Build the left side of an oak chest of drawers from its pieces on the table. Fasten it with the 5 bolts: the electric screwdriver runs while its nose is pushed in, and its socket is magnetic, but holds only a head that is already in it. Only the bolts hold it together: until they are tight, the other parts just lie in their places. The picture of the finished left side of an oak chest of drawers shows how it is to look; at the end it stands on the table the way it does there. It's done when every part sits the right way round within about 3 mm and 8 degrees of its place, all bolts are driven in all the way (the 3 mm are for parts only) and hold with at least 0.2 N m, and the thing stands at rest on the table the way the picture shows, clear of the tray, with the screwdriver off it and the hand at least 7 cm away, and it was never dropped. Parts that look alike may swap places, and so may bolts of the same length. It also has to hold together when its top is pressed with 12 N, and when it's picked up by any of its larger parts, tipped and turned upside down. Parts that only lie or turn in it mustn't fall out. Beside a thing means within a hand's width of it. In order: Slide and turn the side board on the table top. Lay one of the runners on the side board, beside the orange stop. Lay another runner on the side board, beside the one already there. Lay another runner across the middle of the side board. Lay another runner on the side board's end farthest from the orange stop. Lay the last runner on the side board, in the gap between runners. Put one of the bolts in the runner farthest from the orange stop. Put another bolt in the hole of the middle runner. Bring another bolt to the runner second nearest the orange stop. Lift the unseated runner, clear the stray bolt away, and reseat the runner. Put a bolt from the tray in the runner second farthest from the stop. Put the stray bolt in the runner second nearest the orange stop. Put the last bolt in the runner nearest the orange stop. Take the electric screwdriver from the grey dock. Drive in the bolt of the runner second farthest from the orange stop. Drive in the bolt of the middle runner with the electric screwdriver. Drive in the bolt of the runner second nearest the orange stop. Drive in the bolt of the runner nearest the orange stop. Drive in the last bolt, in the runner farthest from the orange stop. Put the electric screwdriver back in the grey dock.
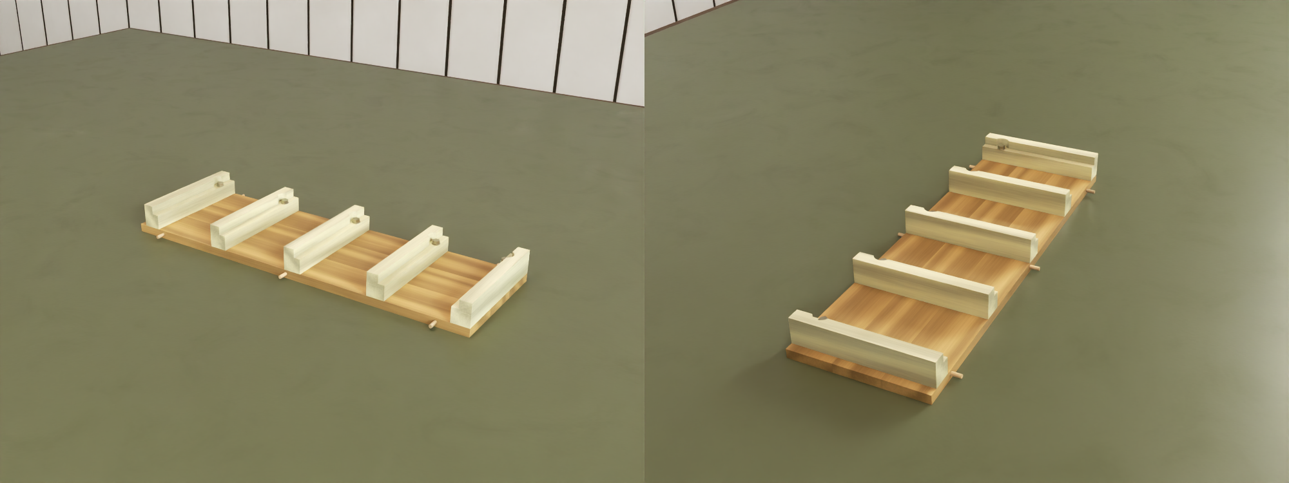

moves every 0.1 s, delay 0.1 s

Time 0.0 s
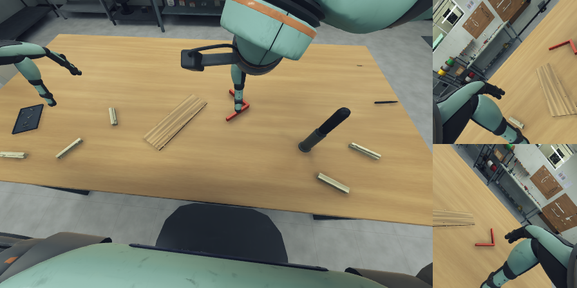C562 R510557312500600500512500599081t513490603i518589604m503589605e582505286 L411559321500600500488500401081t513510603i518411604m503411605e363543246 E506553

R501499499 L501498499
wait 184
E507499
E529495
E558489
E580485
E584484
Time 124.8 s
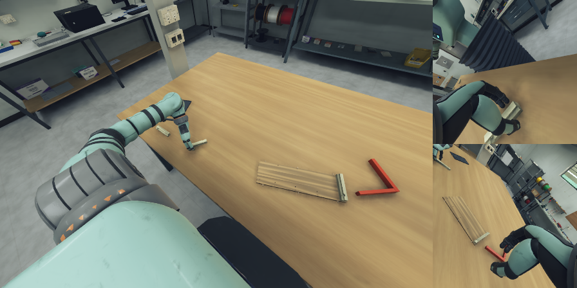C553 R604584256500600500511501599030t513518604i518560605m504560605e612553161 L456643356509600503469500595036t513485605i517437605m503437605e408584319 E541548

L499502499
Li501499500
hold
Lt500494500i501504500m500505500
hold
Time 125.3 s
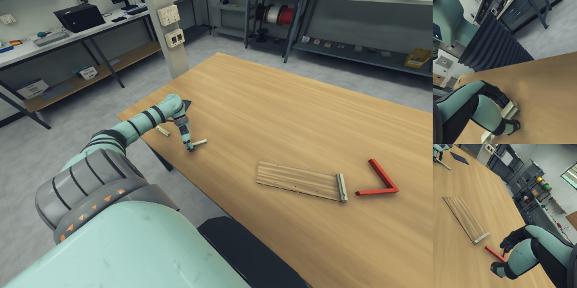C553 R604584256500600500511501599030t513518604i518560605m504560605e612553161 L456644356509600503469500595036t513485605i518437605m503437605e408585319 E541548

Lm500505500
Lt500495500i500505500m500505500
Lt500495500m500505500
L500500500i500505500m500505500
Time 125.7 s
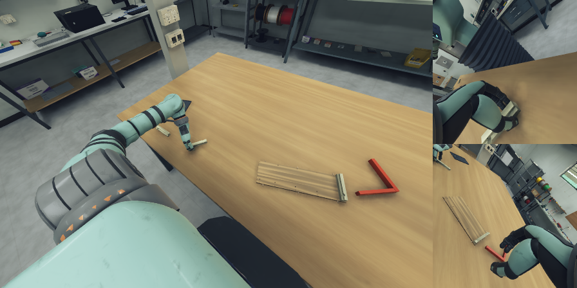C553 R604584256500600500511500599030t513518604i518560605m504560605e612553161 L456644356509600503469500595022t513477605i518441605m503444605e408585319 E541548

Lt500496500i500505500m500505500
Li500505500m500503500
Lt499500500i500506500m500500499
Li500507499
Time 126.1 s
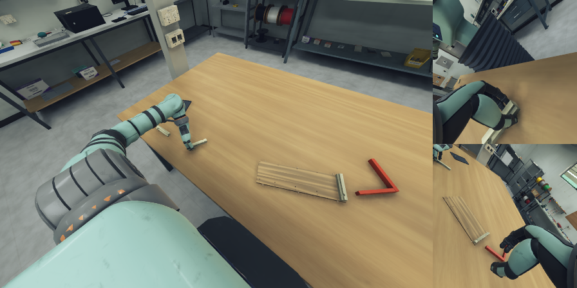C553 R604584256500600500511500599030t513518604i518560605m504560605e612553161 L456644356509600503469500595018t513476605i518443606m503447606e408585320 E541548

Li500508499
Li500508499
Lt501495499i499503499
Lt501490497i499504498m500502499
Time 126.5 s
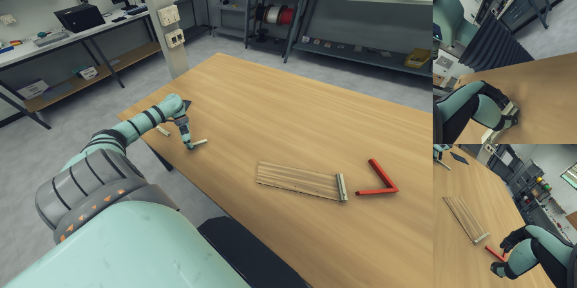C553 R604584256500600500511500599030t513518604i518560605m504560605e612553161 L456644356509600503469500595018t512477605i518447606m503446605e408585320 E541548

Lt502486496i499507497m500503499
hold
Lt501489497
Lm501504499
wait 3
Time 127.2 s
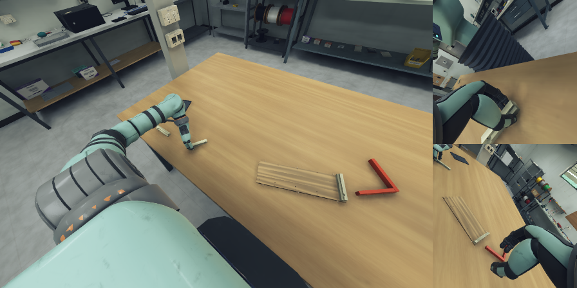C553 R604584256500600500511500599030t513518604i518560605m504560605e612553161 L456644356509600503469500595015t513474604i518447605m504446605e408585320 E541548

hold
L500497499
L500493499
L500485500
R499498499t500497500i500503500m500503500 L501478499
R497498501501500499500t500496500i500504500m500504500 L504475497499498502500
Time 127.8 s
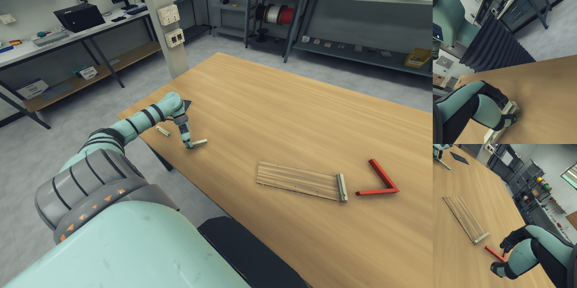C553 R604584256500600499511501599030t513518604i518560605m504560605e612553161 L456641356509600503469500595015t513474604i518447605m504446605e407583319 E541548

R495498504502500498500i500504500 L508474496497495503500
R491497508502499497500 L515477497496491504500
R488496512503498496500 L522481497495488506500
R486496515503498496500e505513520 L525484496493487507500
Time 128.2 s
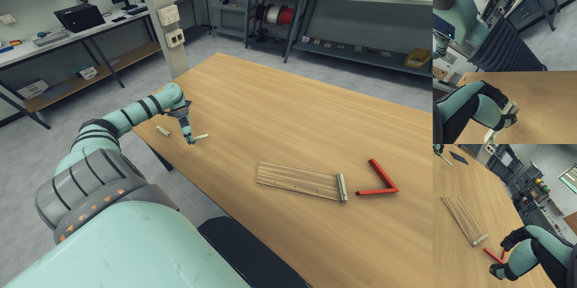C553 R601583259503600502510498599037t513514604i518564605m504564605e614555165 L461630355503600500459501591015t513474604i518447605m504446605e407575324 E541548

R485496516504499496500 L525485496493486507500
R485496515504499496500 L526486496494486507500
R484496514504498496500 L527486495494486507500
R484496514504498496500 L527486495493486507500e514501511
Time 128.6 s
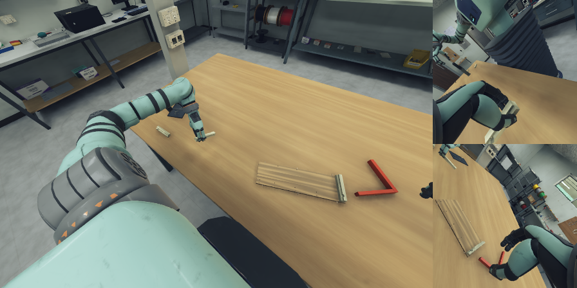C553 R595583267510599507508492599038t513514604i518565605m504564605e616560175 L473624353492599489441504580015t513474604i518447605m504446605e413573330 E541548

R485497514504498495500 L527486494493486507500
R485496515504498495500 L529486495494485507500
R484495516504498496500 L528485496494485507500
R484497515504498496500 L527486496493486507500
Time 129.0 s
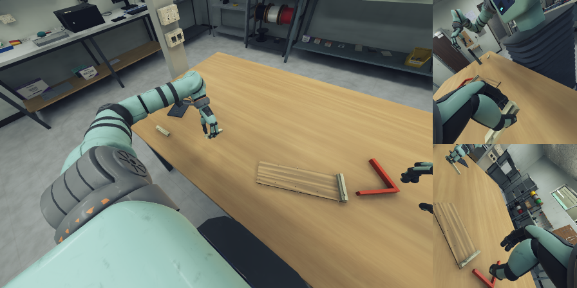C553 R588581274517598513504486599038t513514604i518565605m504564605e617563186 L485618350483596477424502565015t513474604i518447605m504446605e419572334 E541548

R485497514504498496500 L526486496493486507500
R485496515503498496500 L526486495494486507500
R485496515503499496500 L527486495494486507500
R484496514504499496500 L527487495494485507500
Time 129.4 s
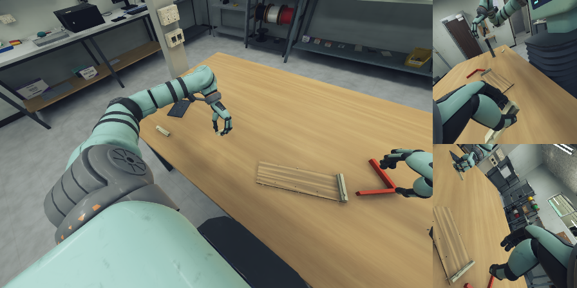C553 R583580280522596517501482598038t513514604i518565605m504564605e617564194 L495613348479591465413499549015t513474604i518447605m504446605e425571337 E541548

R484496514504498495500 L527488495494485507500
R485496514504498495500 L527487495494486507500
R485496515504498496500 L527487495493486507500
R486496515504498496500 L527487495493486507500m500505498
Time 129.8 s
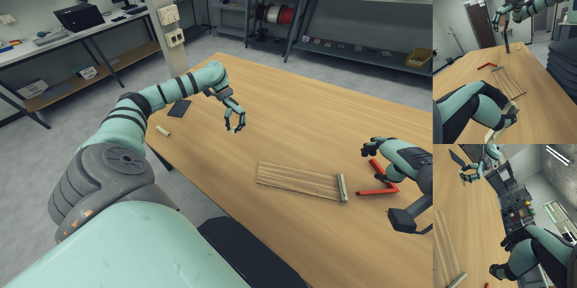C553 R576579288529593523497477597038t513514604i518565605m504564605e616566206 L507607345477584451405491529015t513474604i518447605m504446605e432569340 E541548

R485496515504498496500 L527486494494486507500
R485496515504498496500 L526486494494485508500
R484496515504498496500 L524486495494485508500
R484495516504498495500 L525486495494486507500
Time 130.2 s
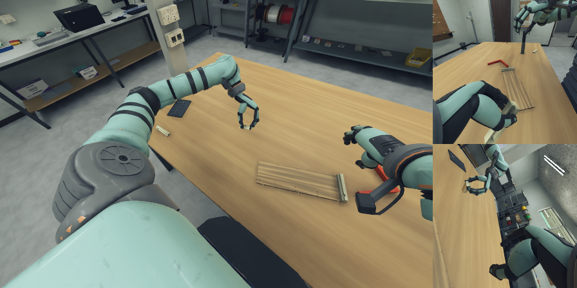C553 R570578296534590529492472596038t513514604i518565605m504564605e612568216 L519602343480576438402481509015t513474604i518447605m504447605e439567342 E541548

R484495516503498495500 L526486494494486507500
R485496515503499496500 L526486494494485507500
R485497515504499496500 L526486494494485507500
R484497514504498496500 L526486495494486507500
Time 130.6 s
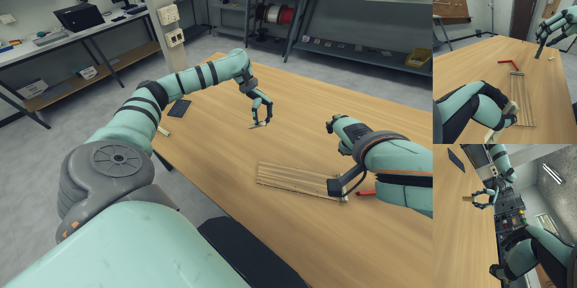C553 R564576304540585534488468594038t513514604i518565605m504564605e607568227 L531596340486567427405469490015t513474604i518447605m504447605e447564344 E541548

R485496514504498496500 L525486495494486507500
R485496514504498495500 L525486495494486508500
R484497514504498495500 L526487494494485508500i500507498
R484497514504498496500 L526487494494485507500
